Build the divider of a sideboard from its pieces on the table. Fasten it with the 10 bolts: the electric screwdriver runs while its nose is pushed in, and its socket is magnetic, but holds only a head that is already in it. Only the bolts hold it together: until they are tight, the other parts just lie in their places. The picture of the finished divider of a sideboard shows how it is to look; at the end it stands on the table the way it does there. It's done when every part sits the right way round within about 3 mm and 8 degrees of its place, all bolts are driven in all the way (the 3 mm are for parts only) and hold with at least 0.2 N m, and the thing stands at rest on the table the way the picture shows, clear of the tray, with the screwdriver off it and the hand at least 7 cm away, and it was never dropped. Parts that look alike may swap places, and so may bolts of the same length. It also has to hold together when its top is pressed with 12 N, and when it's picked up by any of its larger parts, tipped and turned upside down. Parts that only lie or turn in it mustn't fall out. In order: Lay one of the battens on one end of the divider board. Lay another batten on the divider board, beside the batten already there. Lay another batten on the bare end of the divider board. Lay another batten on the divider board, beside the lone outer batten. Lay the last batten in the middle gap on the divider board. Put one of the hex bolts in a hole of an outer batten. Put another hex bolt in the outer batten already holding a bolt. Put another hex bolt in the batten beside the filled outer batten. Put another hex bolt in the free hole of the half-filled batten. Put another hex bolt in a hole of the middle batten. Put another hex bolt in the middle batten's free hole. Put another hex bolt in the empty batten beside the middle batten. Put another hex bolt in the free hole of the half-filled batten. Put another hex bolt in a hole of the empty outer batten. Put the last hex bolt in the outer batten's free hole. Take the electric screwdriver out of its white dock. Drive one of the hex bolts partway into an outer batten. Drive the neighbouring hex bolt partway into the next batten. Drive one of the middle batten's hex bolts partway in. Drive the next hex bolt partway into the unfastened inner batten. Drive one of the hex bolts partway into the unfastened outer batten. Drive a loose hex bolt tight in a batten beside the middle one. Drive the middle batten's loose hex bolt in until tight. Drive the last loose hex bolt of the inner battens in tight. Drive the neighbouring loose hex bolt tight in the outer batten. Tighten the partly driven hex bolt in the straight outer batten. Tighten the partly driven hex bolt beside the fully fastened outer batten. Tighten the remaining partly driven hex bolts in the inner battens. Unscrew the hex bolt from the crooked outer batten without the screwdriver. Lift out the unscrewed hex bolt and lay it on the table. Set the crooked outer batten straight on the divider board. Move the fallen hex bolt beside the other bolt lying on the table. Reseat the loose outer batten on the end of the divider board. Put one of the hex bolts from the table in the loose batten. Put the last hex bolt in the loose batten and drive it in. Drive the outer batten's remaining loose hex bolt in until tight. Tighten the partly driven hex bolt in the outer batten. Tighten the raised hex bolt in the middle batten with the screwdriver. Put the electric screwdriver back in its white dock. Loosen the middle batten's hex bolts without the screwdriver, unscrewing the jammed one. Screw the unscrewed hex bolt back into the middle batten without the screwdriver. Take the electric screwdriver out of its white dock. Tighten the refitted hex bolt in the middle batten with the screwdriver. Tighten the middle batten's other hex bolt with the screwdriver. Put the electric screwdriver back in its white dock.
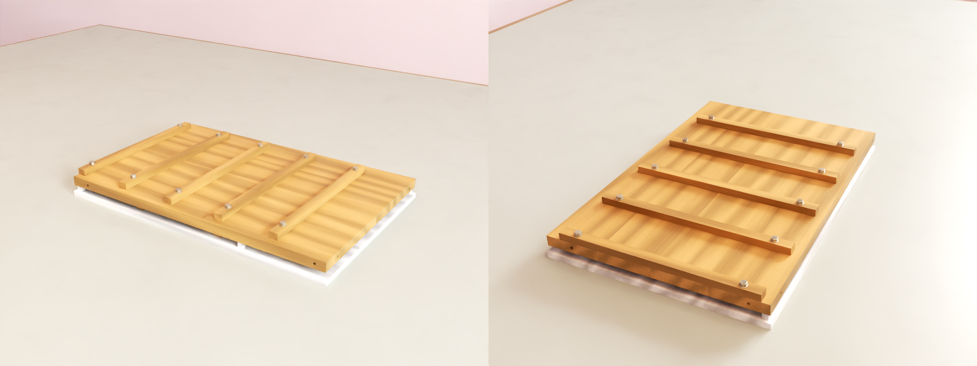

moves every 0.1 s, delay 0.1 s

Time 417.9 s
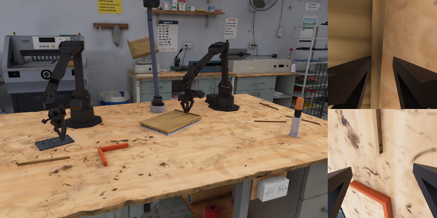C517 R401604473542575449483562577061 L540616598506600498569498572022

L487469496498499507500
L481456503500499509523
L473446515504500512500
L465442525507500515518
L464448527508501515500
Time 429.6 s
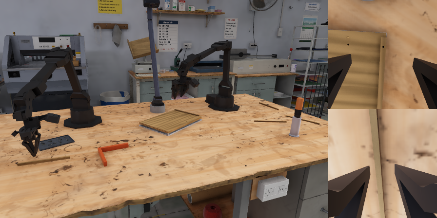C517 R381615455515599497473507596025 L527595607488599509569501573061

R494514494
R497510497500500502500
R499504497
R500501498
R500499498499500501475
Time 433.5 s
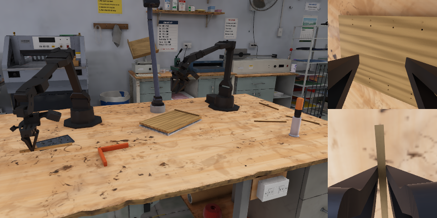C517 R382608456509600504467499595006 L517580588461584462560554559046

R562477536498480490500 L487476474483503511500
R564478538498479490500
R563479539497479490500 L497491493495501503503
R563479539496479490500
R563480539496479490500 L499496498498500501496
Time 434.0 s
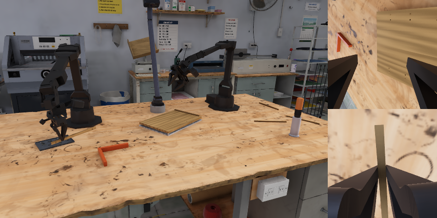C517 R406604471520598509442504582006 L513574580451571449555570545049

R563480538496478489500
R562481538496477489500
R563481539495477489500
R563482539495477488500
R563482540495476488500
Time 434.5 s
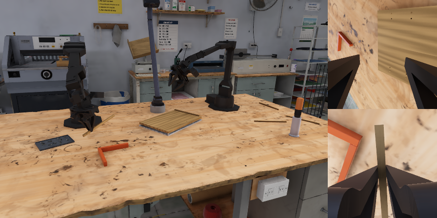C517 R431600487529594515421515560006 L513574580452570448555571545045

R563482539495476488500
R563483538495476487500
R565485537496476487500
R564485538496476487500
R564484538496477486500
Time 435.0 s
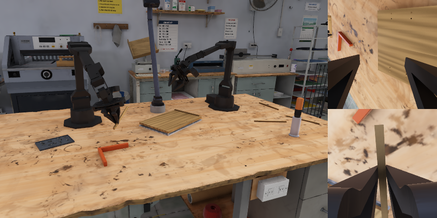C517 R455596504537590524409530529006 L513574580452570448555571545045

R565484537496477486500
R565484536496477485500
R564483537496478485500
R563483537496478485500
R564483537497479484500
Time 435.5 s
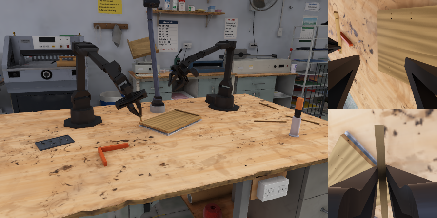C517 R479592520543584534411546498006 L513574580452570448555571545045

R564483538497480484500
R565483538497481483500
R564482539497481483500
R565482539497482482500
R564482539498483482500
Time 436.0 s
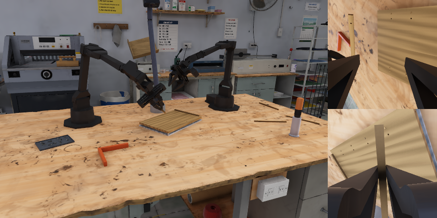C517 R505588537548575546428563470006 L513574580452570448555571545045

R561482537498484482500
R556482534498486483500
R543484525498490486500
R530486516499494489500
R517488507
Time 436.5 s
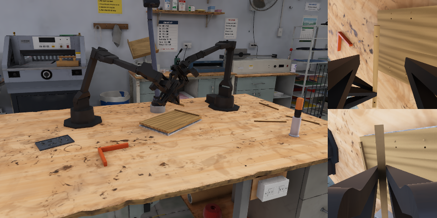C517 R524585550551567554447574458006 L513574580452570448555571545045

R510489501
hold
hold
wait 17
L499496499499501501503
L499497497
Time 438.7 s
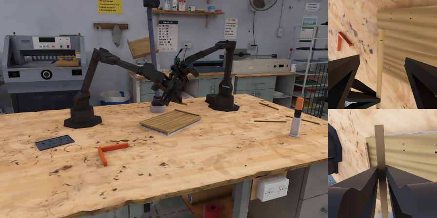C517 R526585550552566554449575458006 L513574580452571448555571545045

L501498492500500501489
L504502482500500502500
L507505471500500502485
L509508462
L510511458500500503494
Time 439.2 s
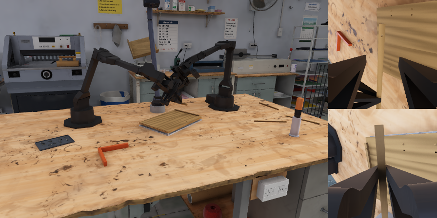C517 R526585550552566554449575458006 L514576577451571449556570544030

L507511460
L503509465
L496508473
L491506480
L489503486
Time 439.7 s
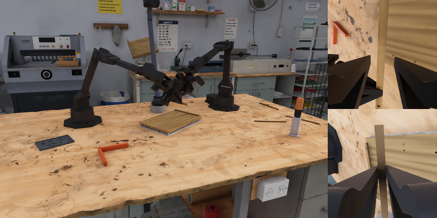C517 R526585550552566554449575458006 L518584562451571450555570545024

L490500490498500503503
L492496492
L494493494498500502496
hold
hold
